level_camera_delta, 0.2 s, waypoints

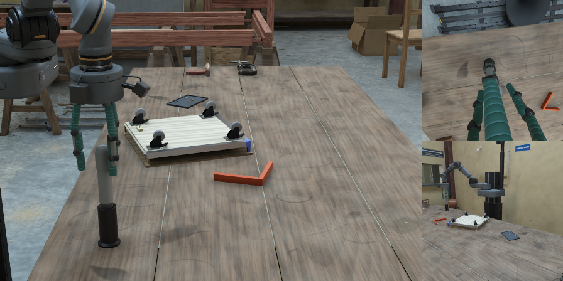R -224 466 1203, 0 100 1, -59 -1 81, 70. Base. Camera 649, 0 33 94, 100 1 0

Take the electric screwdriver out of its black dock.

R499512499499499499500
